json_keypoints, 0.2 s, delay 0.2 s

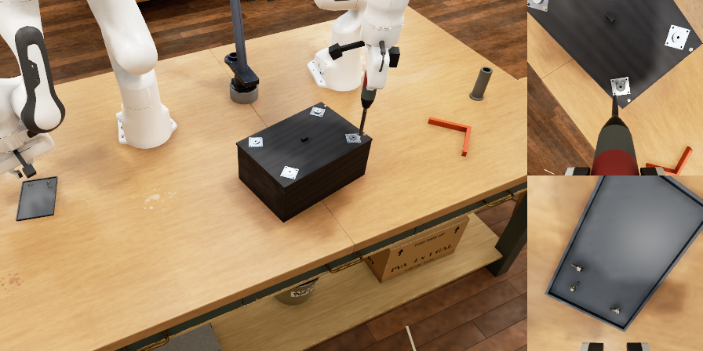R 144 -728 63, 0 1 -100, 31 -95 -1, 16. L 500 124 341, -1 -2 -100, -86 51 0, 35. Camera 1279 -528 998, -64 30 -71, 43 91 0
{"right": {"points": [143.7, -728.7, 183.3, 138.7, -710.6, 63.4, 149.8, -745.0, 63.2]}, "left": {"points": [501.4, 126.8, 460.9, 476.2, 138.1, 340.9, 524.0, 109.9, 341.0]}}

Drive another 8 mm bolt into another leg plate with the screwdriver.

{"right": {"points": [143.7, -728.0, 178.4, 137.9, -710.8, 58.5, 149.2, -745.1, 58.4]}, "left": {"points": [501.5, 126.9, 462.0, 491.4, 129.3, 342.0, 508.9, 119.0, 342.1]}}
